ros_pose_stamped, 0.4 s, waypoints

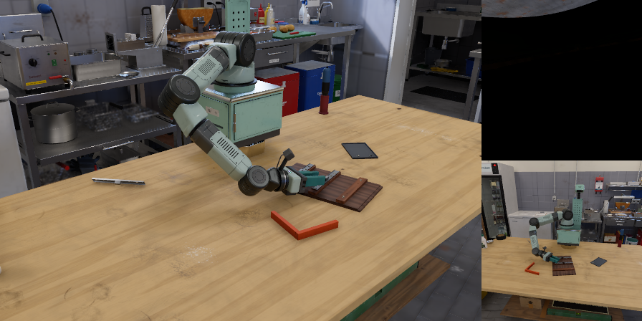R 431 -61 47, 28 95 -16, -96 28 -2, 26. Camera 1220 -1065 647, -69 60 -40, 66 75 0
pose: {position: {x: 0.4310, y: -0.0607, z: 0.0471}, orientation: {x: -0.460, y: 0.605, z: 0.385, w: 0.524}}
gripper: {position: 0.0263}

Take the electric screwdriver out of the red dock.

pose: {position: {x: 0.4302, y: -0.0599, z: 0.0578}, orientation: {x: -0.461, y: 0.605, z: 0.385, w: 0.523}}
